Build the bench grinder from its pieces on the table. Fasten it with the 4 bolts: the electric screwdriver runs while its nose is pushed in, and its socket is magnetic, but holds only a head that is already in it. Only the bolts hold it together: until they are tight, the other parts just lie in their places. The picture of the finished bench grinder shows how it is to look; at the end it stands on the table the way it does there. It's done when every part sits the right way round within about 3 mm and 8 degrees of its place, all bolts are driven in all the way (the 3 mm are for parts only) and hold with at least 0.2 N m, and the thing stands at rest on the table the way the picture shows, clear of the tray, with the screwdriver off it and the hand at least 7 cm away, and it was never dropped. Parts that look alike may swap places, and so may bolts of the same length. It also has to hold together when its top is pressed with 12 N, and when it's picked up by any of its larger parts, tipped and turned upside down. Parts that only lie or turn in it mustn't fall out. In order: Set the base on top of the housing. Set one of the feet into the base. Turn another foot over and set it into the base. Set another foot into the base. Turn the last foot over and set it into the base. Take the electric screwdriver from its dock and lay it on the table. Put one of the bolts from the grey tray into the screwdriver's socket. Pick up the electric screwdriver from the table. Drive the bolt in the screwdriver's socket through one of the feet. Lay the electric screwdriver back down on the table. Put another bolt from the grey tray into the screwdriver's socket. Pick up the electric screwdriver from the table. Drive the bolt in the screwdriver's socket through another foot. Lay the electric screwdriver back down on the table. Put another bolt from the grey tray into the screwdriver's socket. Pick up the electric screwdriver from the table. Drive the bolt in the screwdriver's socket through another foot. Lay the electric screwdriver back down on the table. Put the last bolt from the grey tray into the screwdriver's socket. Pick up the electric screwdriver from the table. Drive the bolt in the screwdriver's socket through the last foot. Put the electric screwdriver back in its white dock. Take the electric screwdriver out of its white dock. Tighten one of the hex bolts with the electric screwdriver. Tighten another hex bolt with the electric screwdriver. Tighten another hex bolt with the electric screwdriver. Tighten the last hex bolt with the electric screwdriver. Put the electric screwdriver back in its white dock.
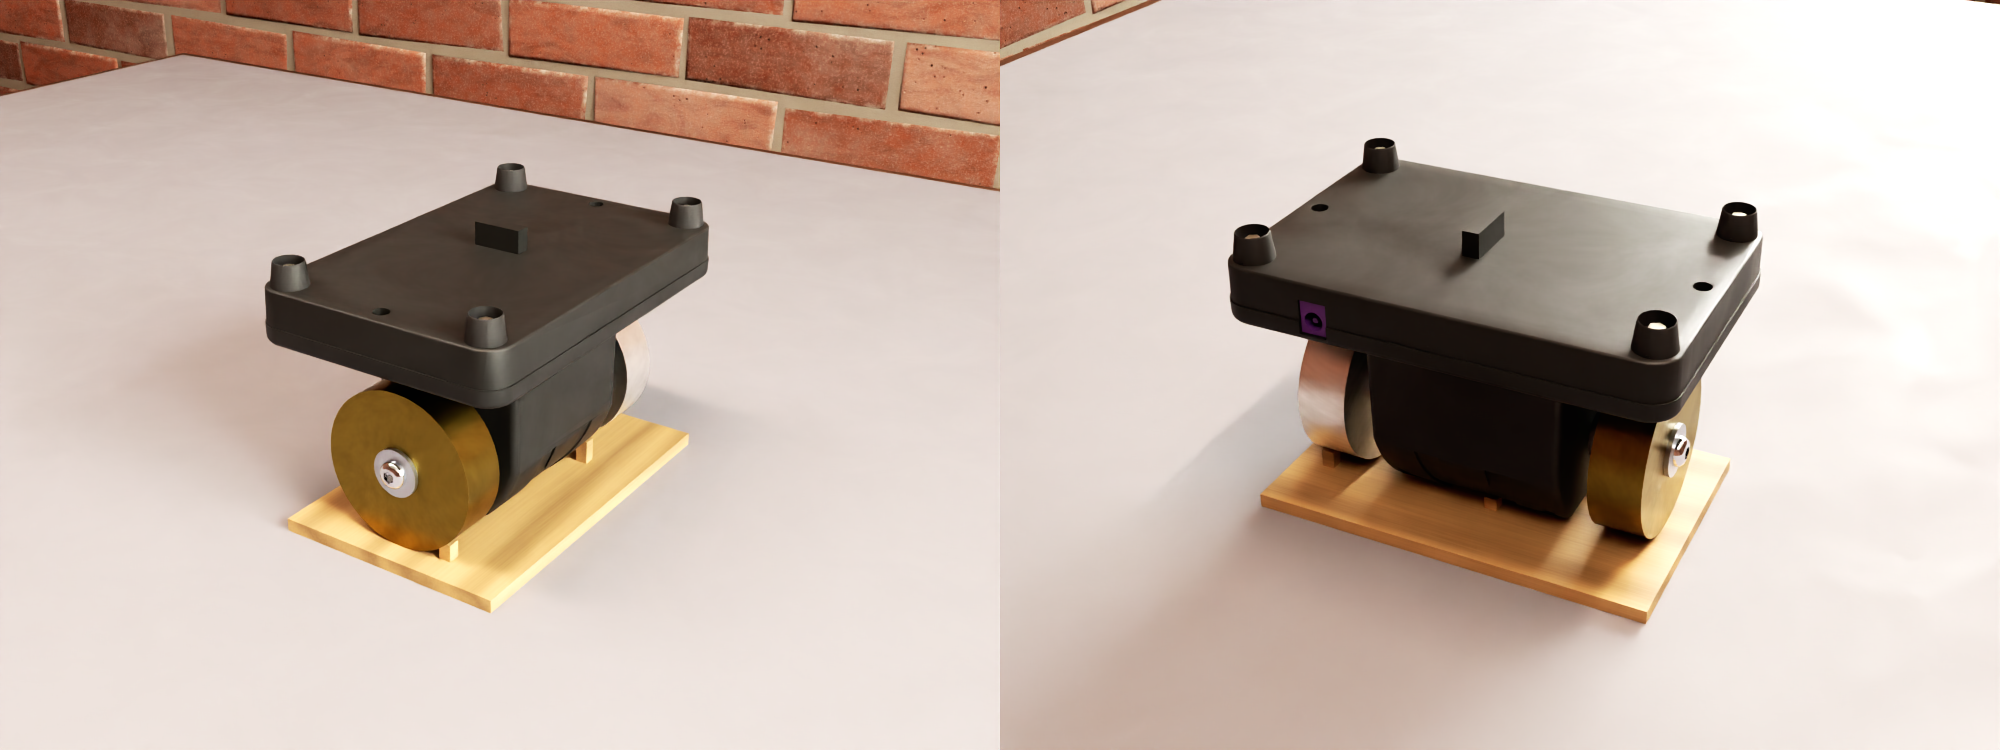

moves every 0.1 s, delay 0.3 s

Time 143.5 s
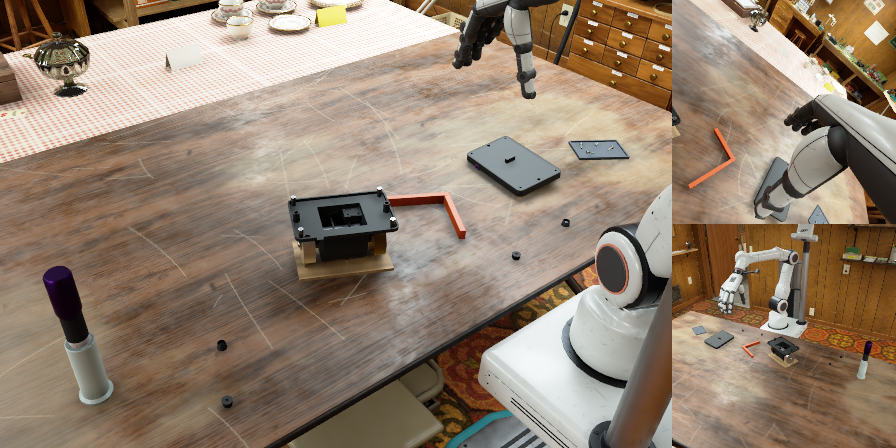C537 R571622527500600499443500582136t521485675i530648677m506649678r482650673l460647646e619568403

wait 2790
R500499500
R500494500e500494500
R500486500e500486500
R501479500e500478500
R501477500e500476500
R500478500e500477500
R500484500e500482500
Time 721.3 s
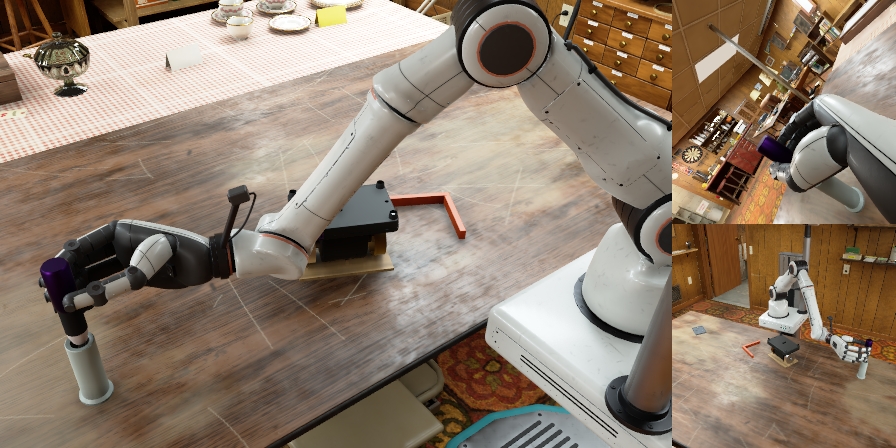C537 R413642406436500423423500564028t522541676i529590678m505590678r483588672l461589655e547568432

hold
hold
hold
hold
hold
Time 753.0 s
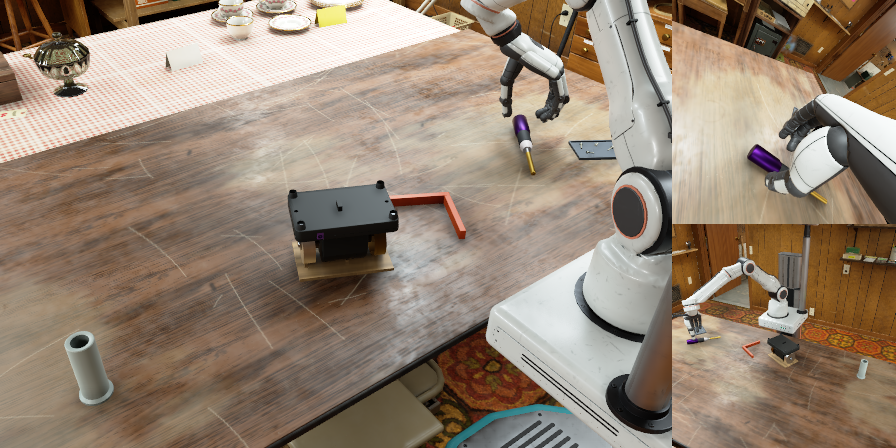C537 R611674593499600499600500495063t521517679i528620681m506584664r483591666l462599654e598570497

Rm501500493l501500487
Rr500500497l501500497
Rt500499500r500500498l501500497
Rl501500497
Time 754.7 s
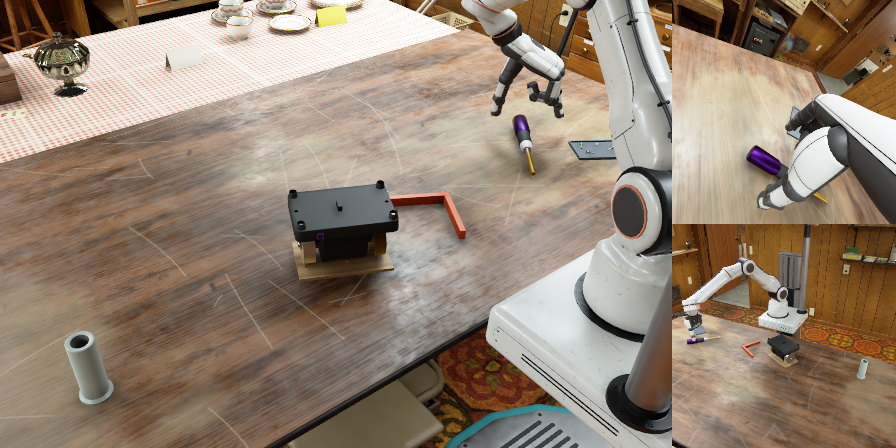C537 R612674593500600501600501492080t521497677i522636680m509562605r486557594l469555585e599570497

R512500494502511499500t500512500i500489500
R506500497501505499500t500510497i500487500
R509500495502507500500t500508493i500488499
R519500491503514499500t500509486i499488490
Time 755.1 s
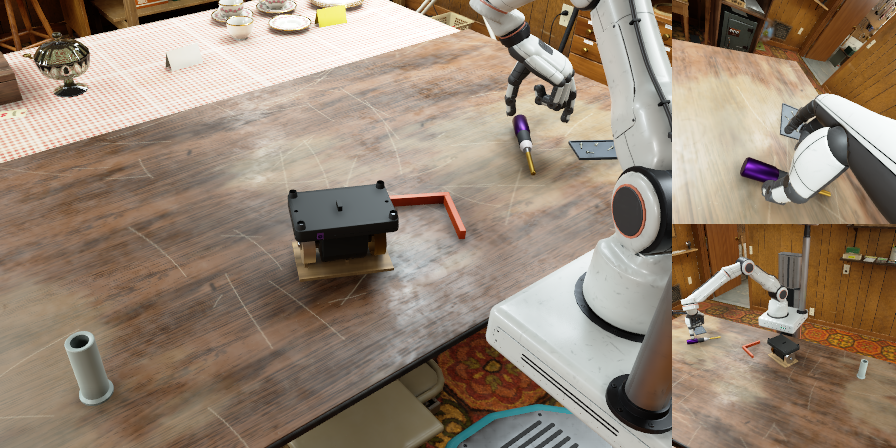C537 R618674591500600506596501472062t521512677i522629678m509562605r486557594l469555585e601570497

R524501489503517499500t501507487i501488483
R522502490503517499500i502489482
R514501494502511499500t501506492i502490489
R507500497501505499500t502511494i502490496
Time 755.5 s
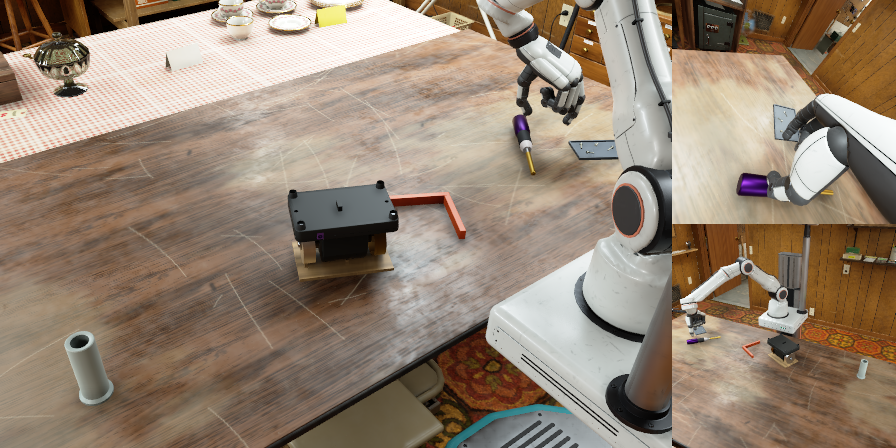C537 R623675589503600509591501458039t522526669i521611675m509562605r486557594l469555585e603570498

R510500495501507499500t502511495i501494499
R519501491502513498500i501495500
R527501488503516498500i500495500
R531502486502515498500t500501500
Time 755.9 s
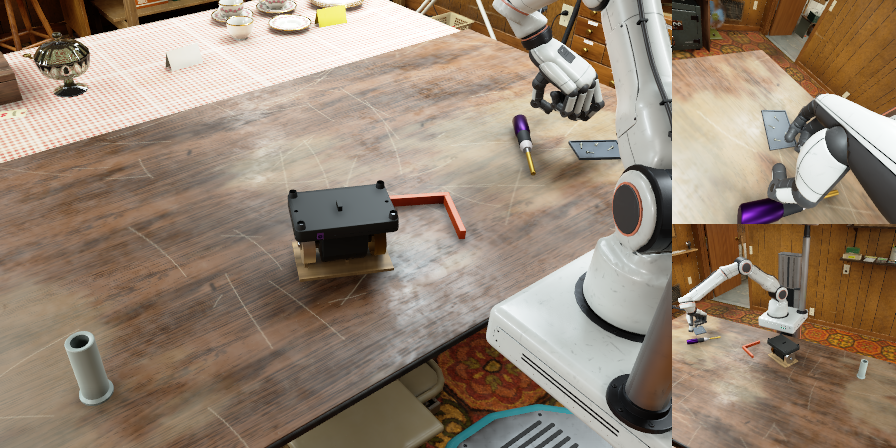C537 R630675586506599512582502443022t523535656i524596657m509562605r486557594l469555585e606571498

R535503485501514499500
R536504485500512499500t499502501
R533505486499509499500t499500500i501498499
R524506490499506499500t500504498i501494497m500500497r500501497l501501497
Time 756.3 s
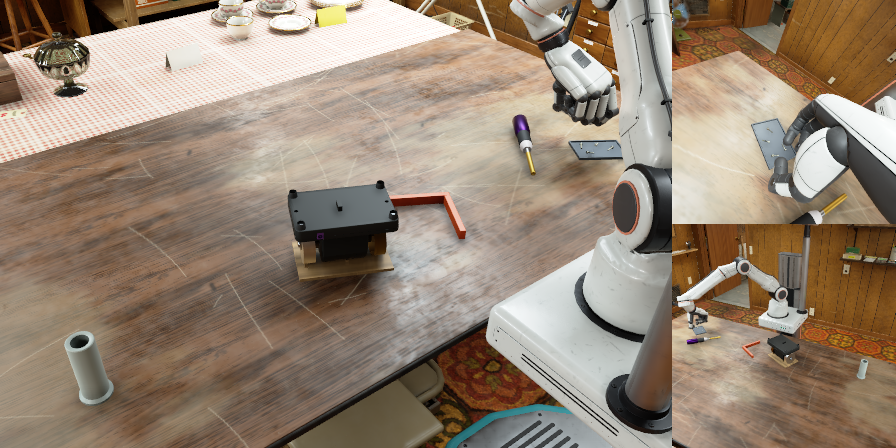C537 R641676582511598514568502427012t525542654i525589657m509562605r486557594l469555585e610571499

R514504494500504499500t501508496i501490496m500499495r500500496l501501496
R504501497t500501500i499502501m500500501r500500501l500500501
Rt500498502
Rt500498502i500501502
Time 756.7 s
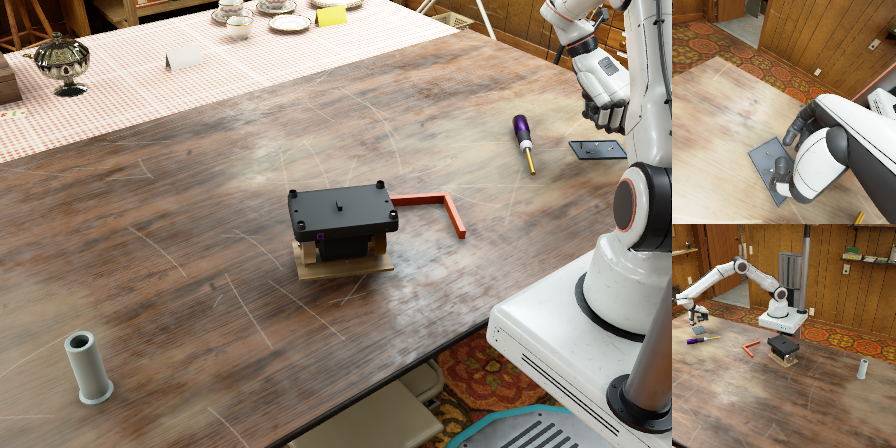C537 R656679576514598512556502417007t524545653i526585655m509562603r486558592l470556583e617572500

Rt500504501i500496501
Rt500506500
Rt500506500i501496500
hold
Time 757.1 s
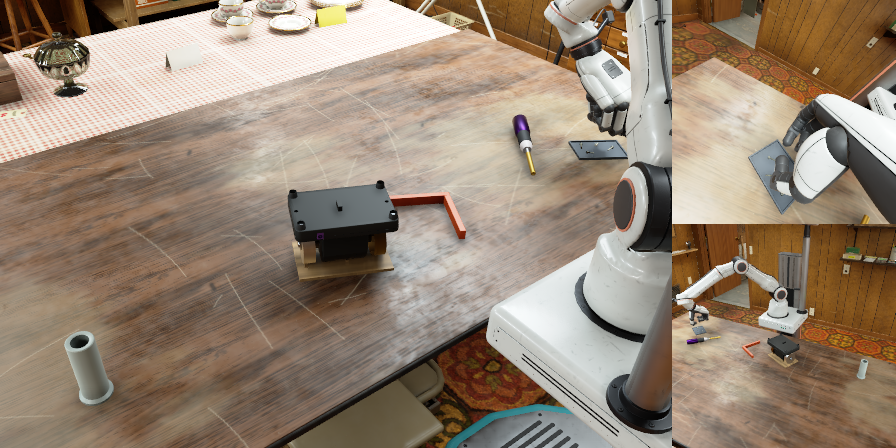C537 R656679576515598512556502417007t524546654i525586657m509561605r486557594l469555585e617572500

Rt500501499i501496498r500500499l501500499
Rt501507496i501490495m500500496r500500496l501501496
Rt501512494i502487493m500499495r500500496
R500499499t501510496i501491496m500500495r500500496l501501496
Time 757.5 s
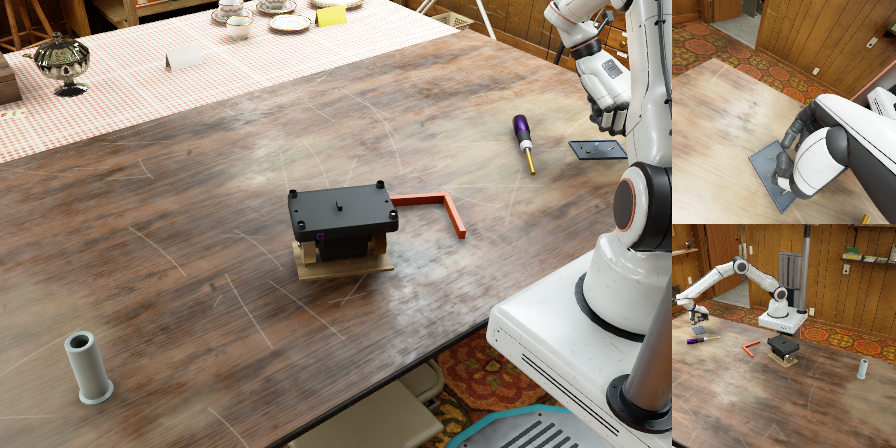C537 R656679576515598512556501417000t525552655i526582657m509561605r486557594l469555585e617572500

R502501499t499496503i499507504m499500503r500500503l500500503
R503503498500501500500m499500503r500500503l500500502
R502503498m500500503l500500503
Rt500498501m500501503r500500502l500499502
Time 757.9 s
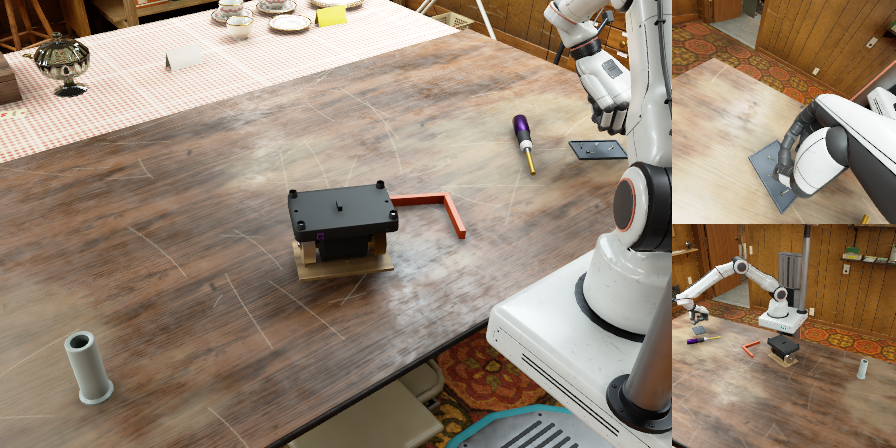C537 R656679576515598512556501417000t525558652i527574653m509561600r486557589l470557580e618573500

Rm500501502
hold
hold
hold
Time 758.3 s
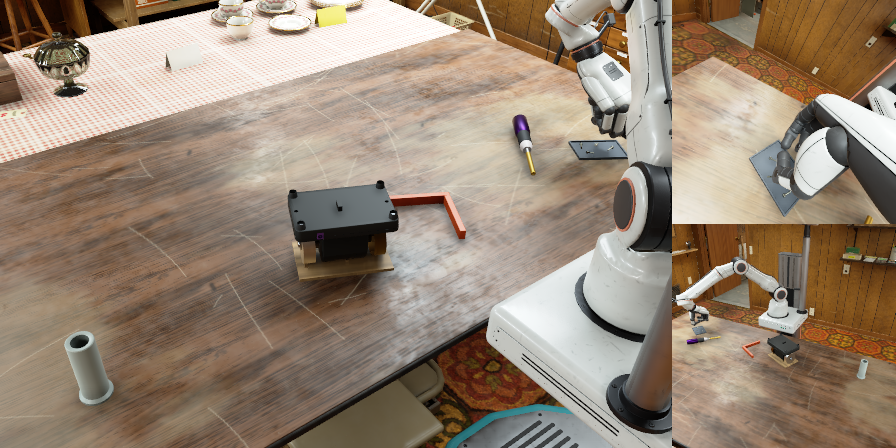C537 R657681575515598511555501416000t524553654i526581657m509561604r486557593l470556584e618573500

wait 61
R501504499
R501510498
R501516498
R500520499
R500517499
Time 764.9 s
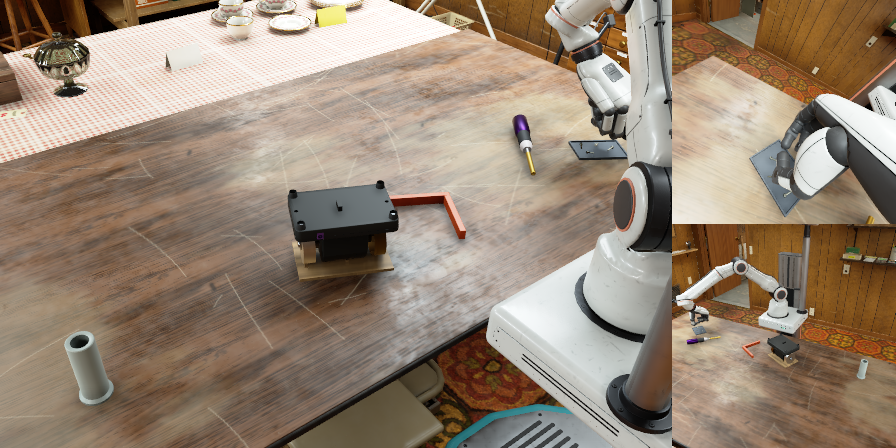C537 R657682575515598511555501416000t524553655i526581657m509562605r486557594l470555585e618573501

R500512499
R500506499
R500503499
hold
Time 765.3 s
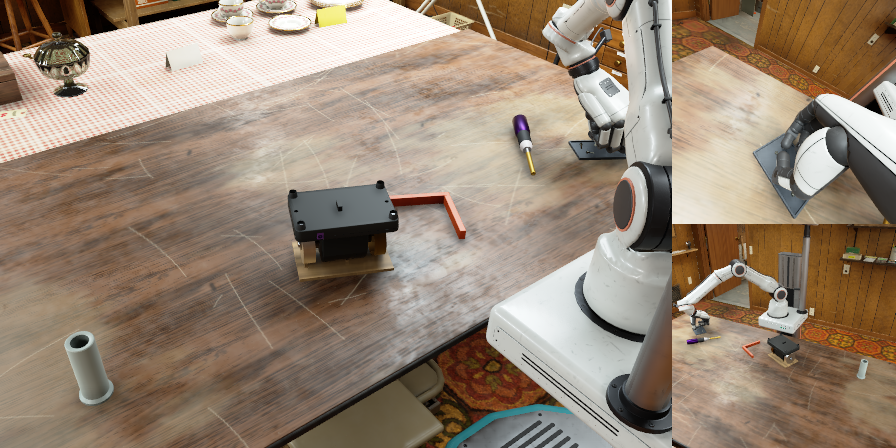C537 R657690575515598511555501416000t524553655i526581657m509562605r486557594l470555585e618577503

hold
hold
Ri499499500
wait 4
R500500499
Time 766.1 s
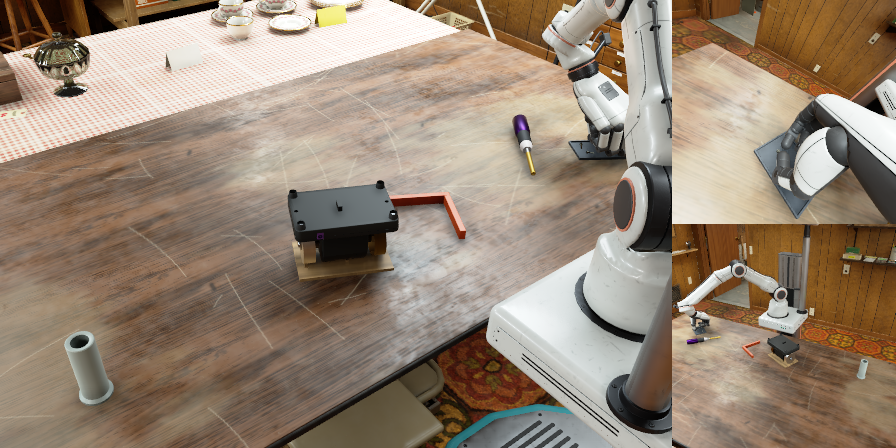C537 R657692575515598511555501416000t524553654i526580657m509562605r486557594l470555585e618578504

hold
Ri500498500
Rt500501499i500498499r500500499l501500499
Rt501504498i501496498m500500497r500500496l501501497
Rt501505498i501496498m500500495l501501496
R500500499t500503499m500500495r500500496l501501496
Rt500502500m500500495r500500496l501501496
R500500499t500502500i500498500m500500496r499500496
Rm500500496r499501496l500500497
R500501499m500500496r500501496l500500497
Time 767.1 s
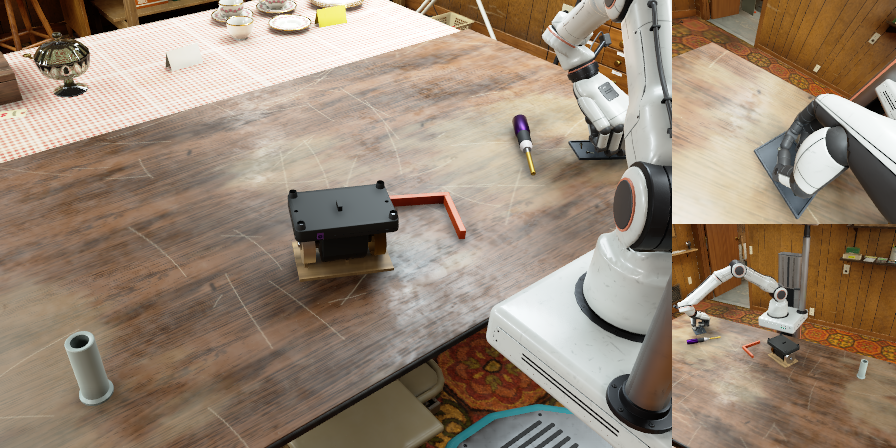C537 R657692575515598511555501416000t525557653i527577655m509562600r486557590l470556581e618578504

Rt500502499i500498499m500500496r500501496l500501497
Rm500500496r500501496l500501497
Rm500501496l500501497
Rt500501500i500499500m500502498r499502499l500501499
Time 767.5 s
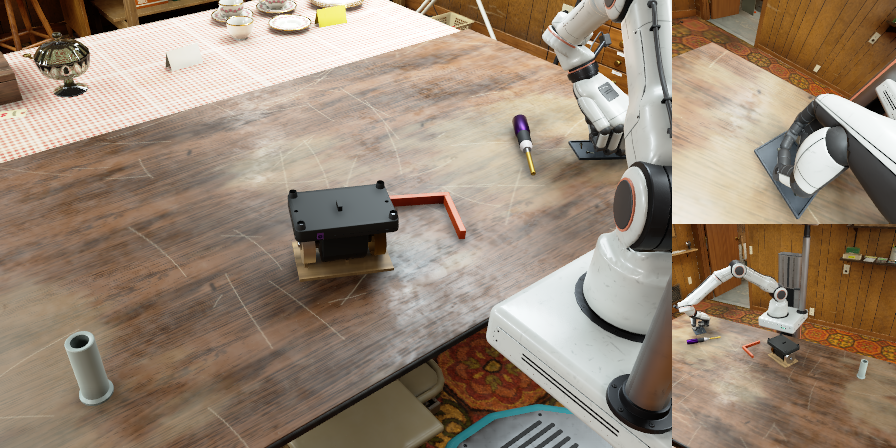C537 R657692575515598511555501416000t525558653i527576655m509562595r486557585l470557577e618578504

Rm500501501
Rm500500503r500501501l501500502
Rr500500501l501499502
R499500499r500500501
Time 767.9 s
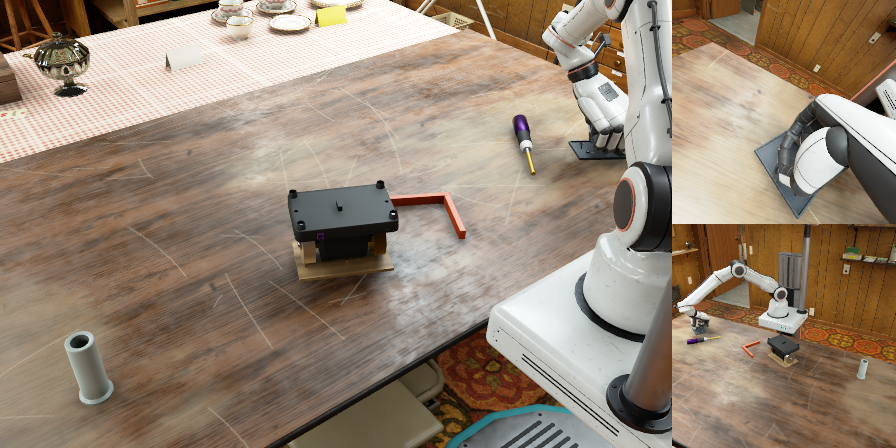C537 R657692575515598511555501416000t525558653i527575655m509564590r486559581l469559573e618578504

R499498499m500500501r500500501
R500496499
R500494499
R500494499
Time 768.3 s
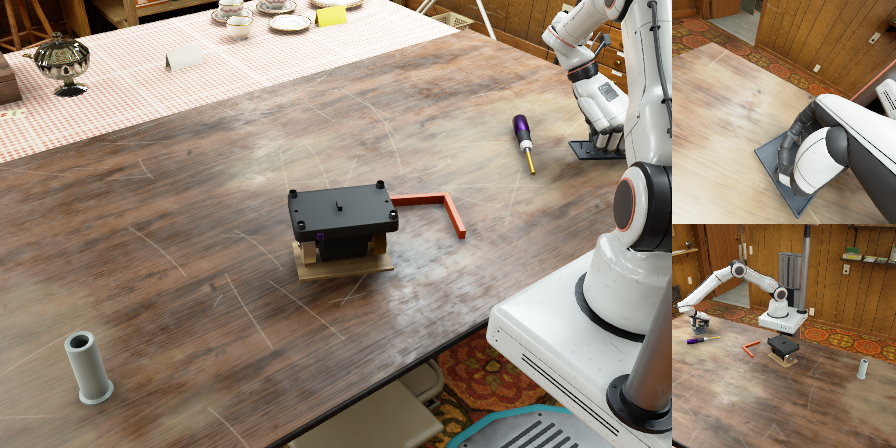C537 R657692575515598511555501416000t525558653i527575655m509563592r486559583l469558575e618578504

R500496499m500500501
R500498499
hold
hold
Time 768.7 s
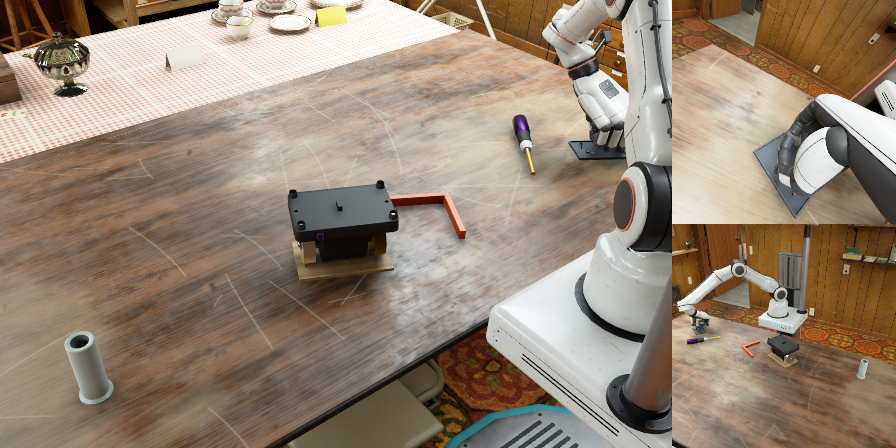C537 R657690575515598511555501416000t525558653i527575655m509563594r486559583l470558575e618577503

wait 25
Ri500499500
hold
Rt500502500
hold
hold
Ri500498499
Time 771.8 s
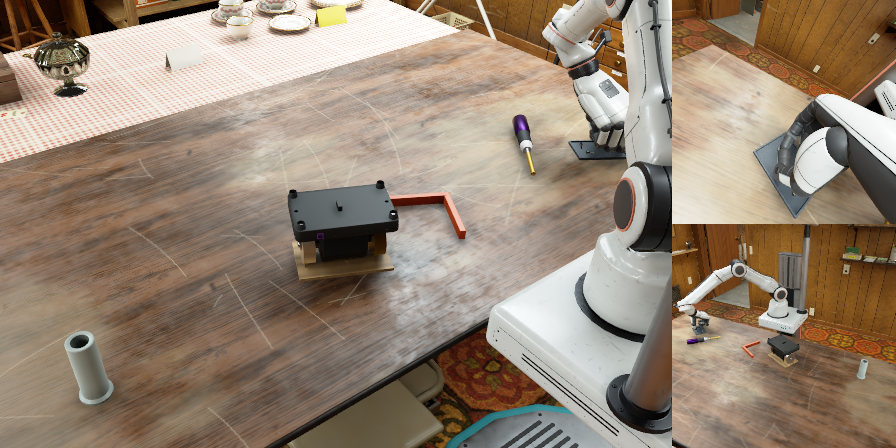C537 R657690575515598511555501416000t525558653i527575655m509563594r486559583l470558575e618577503

hold
Rt500502499
hold
Ri500497499m500500499
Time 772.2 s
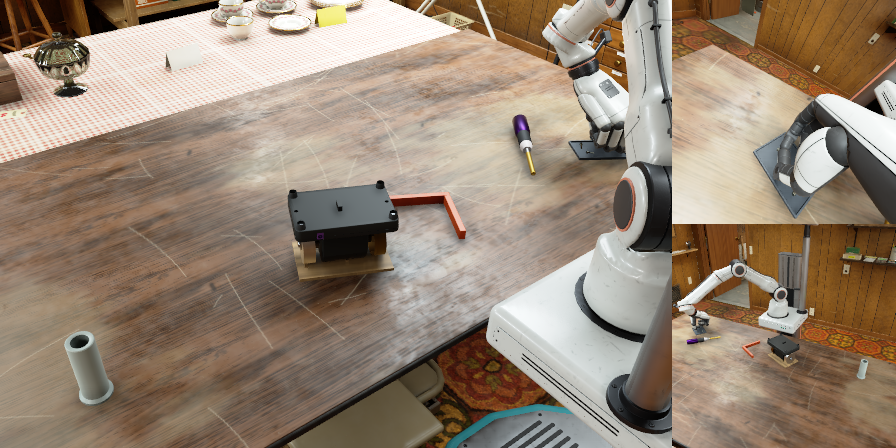C537 R657690575515598511555501416000t525559654i527575655m509563594r486559583l470558575e618577503

Rt500503499m500500498r500501498l500501498
Rm500501497r499501497
Rm500501497l500501498
Rt501504498i501497499r500501498
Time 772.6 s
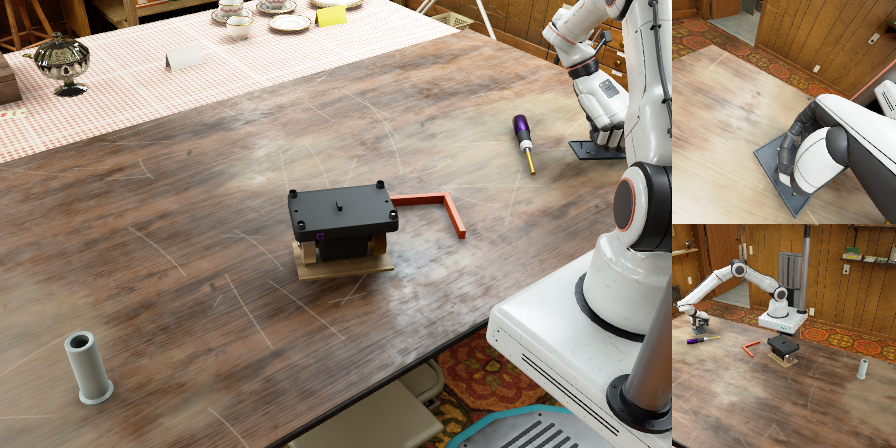C537 R657690575515598511555501416000t525558654i527575655m509563593r486559583l469558575e618577503

Rl500500499
Rr500501499
Rt500504498
Rm500500499
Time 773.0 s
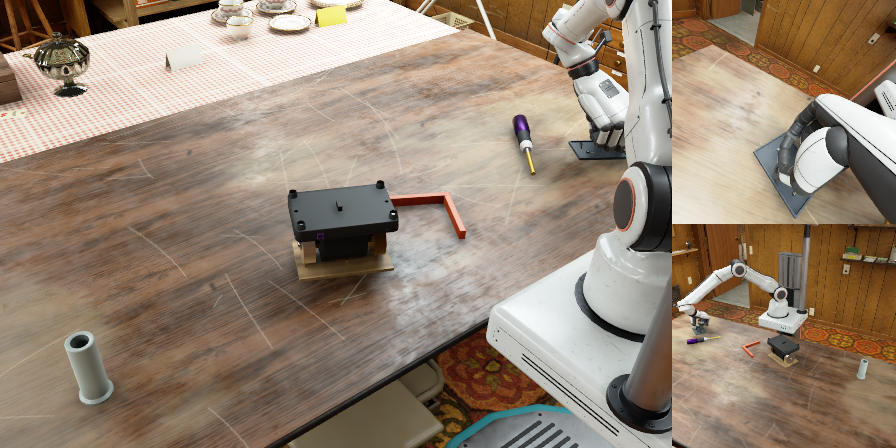C537 R657690575515598511555501416000t525559654i527575656m509564590r486561580l469559573e618577503

hold
hold
hold
hold
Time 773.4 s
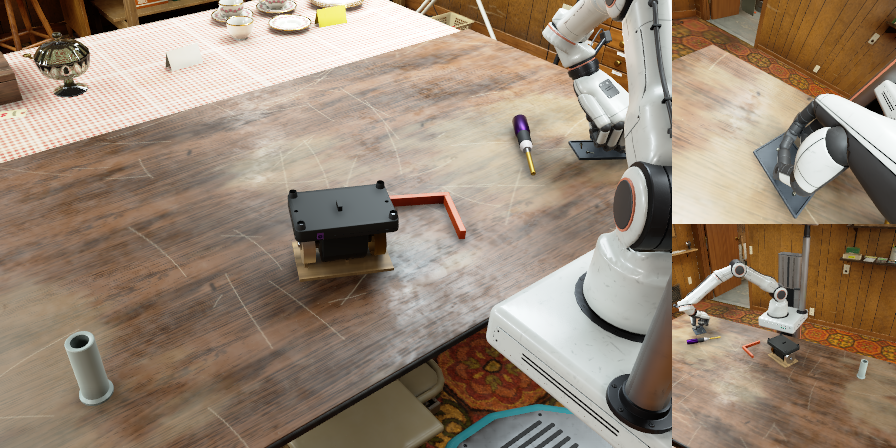C537 R657690575515598511555501416000t525559654i527575656m510564589r486561580l468559572e618577503

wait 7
Rt501504498
hold
hold
hold
hold
hold
hold
R499498499
R499496498i500497499
R496494496499498501500
R491493492497495502500
R484493488496493503500m500500501
R478493484494490503500t501505498l501500500
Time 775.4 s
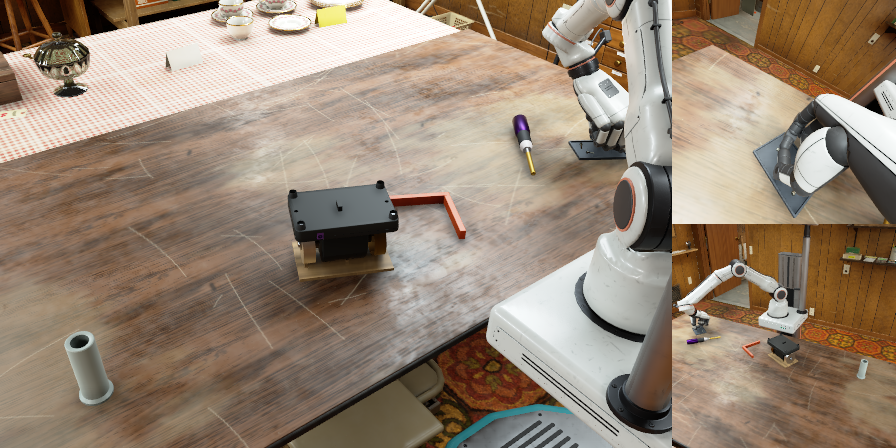C537 R657690575515598511555501417000t525559654i527574656m510564589r486561580l468559572e618576503

R474494482493487504500
R471496479492486504500
R470497478492486505500
R470498478492485505500m500500499
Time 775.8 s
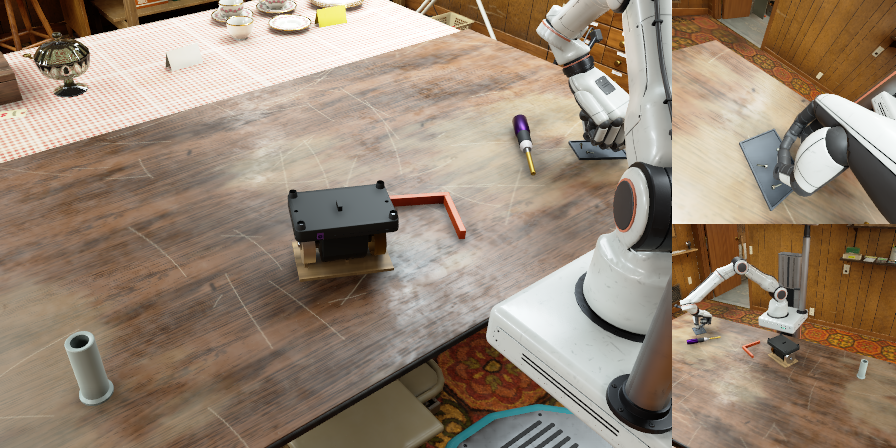C537 R649687569509599506566498425000t525559654i527574656m510564589r486561580l469559572e614570498

R471498478492485505500
R470498478492485504500
R470498479493485504500
R470498480493485504500
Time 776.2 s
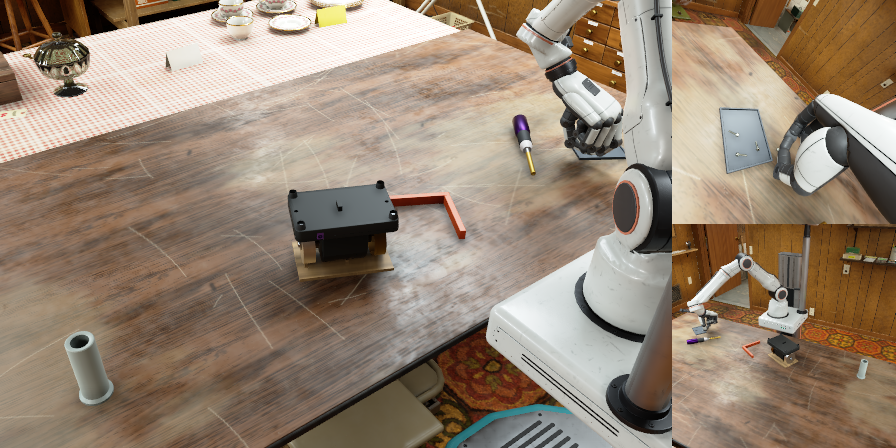C537 R637686561502600497580496440000t525559655i527574656m510564589r486561580l469559572e610565494

R471498480492485504500
R471498479492484505500
R472499480493485505500
R475501484495487503500
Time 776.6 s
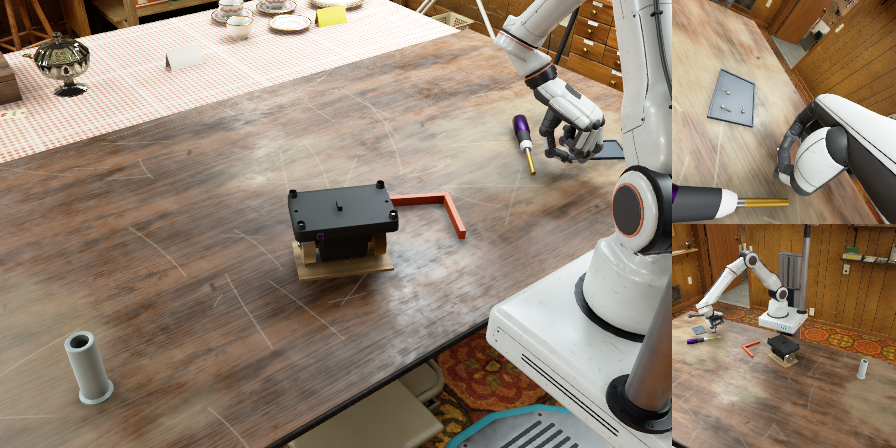C537 R622686550498599485593496463000t525559655i527574656m510564589r486561580l469559572e603559486

R480503488495489502500
R486504493496492502500
R492506498498496502500
R496507501499498502500
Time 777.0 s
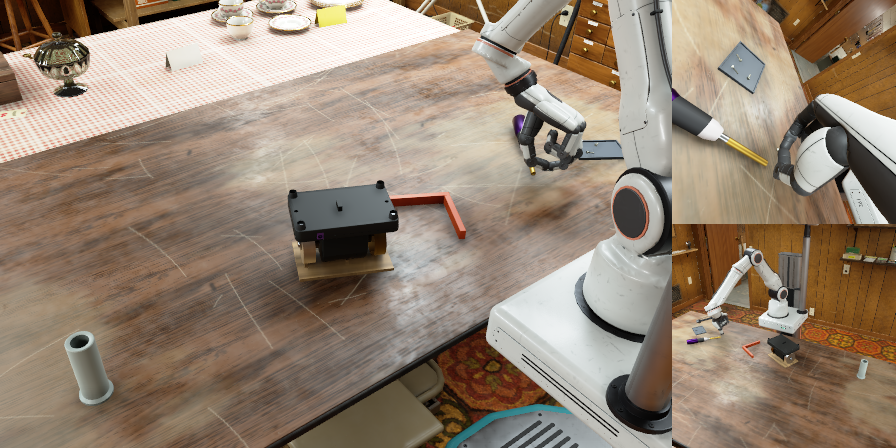C537 R611686543497597476599498483000t525559655i527574656m510564589r486561580l469559572e599557482

R499506503
R501504502t501505497
R501502501
R500501500501500500500
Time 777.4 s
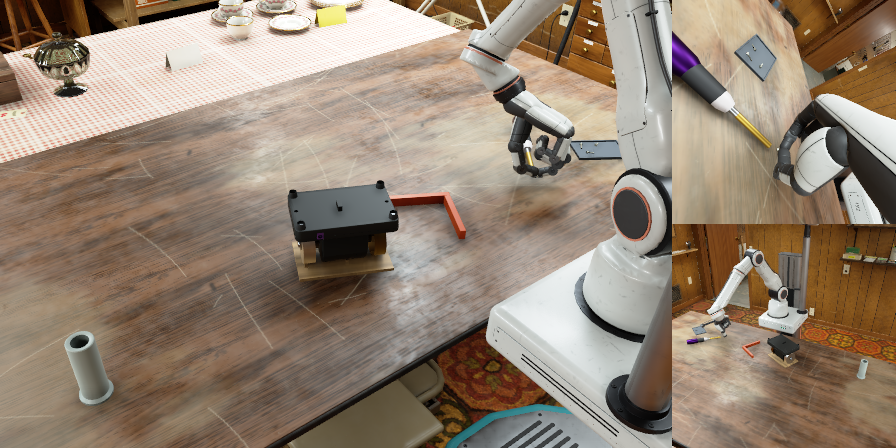C537 R606689542497596471600500492000t525559655i527574656m510564589r486561580l469559572e597558484

hold
hold
hold
hold
